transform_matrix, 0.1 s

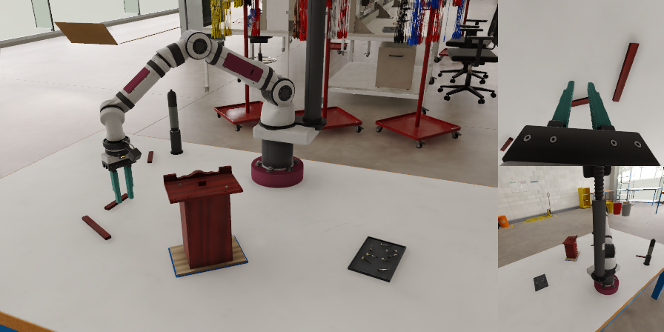R 380 -314 55, -2 -2 -100, 91 -41 -1, 25. Camera 1274 463 649, -83 -37 -41, -40 92 -2
matrix: 0.410 0.912 -0.019 0.380 0.912 -0.410 -0.018 -0.314 -0.024 -0.010 -1.000 0.055; gripper: 0.025

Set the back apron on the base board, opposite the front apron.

matrix: 0.408 0.911 -0.060 0.422 0.908 -0.411 -0.077 -0.306 -0.095 -0.023 -0.995 0.053; gripper: 0.030
